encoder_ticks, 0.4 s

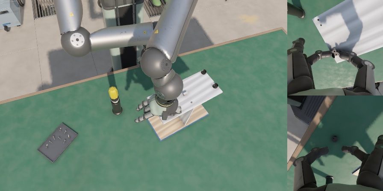R joints 52 11 -96 102 -84 -41 135, 301 13 808, 2 2 -100, 71 71 3, 30, tips 0 -25 129, 23 102 129, 0 23 131, -23 103 129. L joints 90 -22 -130 32 -71 36 40, 603 -61 955, -8 4 -100, 32 95 2, 17, tips 0 19 129, 23 -82 143, 0 -16 130, -23 -87 141. Torso joints 843. Base. Camera 863 -233 1634, -46 18 -87, 33 94 2
2638,2174,956,3213,1098,1581,3589,30,0,-25,129,23,102,129,0,23,131,-23,103,129,3069,1801,566,2416,1244,2453,2505,17,0,19,129,23,-82,143,0,-16,130,-23,-87,141,843,0,0,2048

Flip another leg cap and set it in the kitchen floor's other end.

2638,2174,956,3213,1098,1581,3589,30,0,-25,129,23,102,129,0,24,130,-23,103,129,3069,1800,566,2416,1244,2453,2504,23,0,23,129,23,-83,142,0,-20,130,-23,-88,141,843,0,0,2048
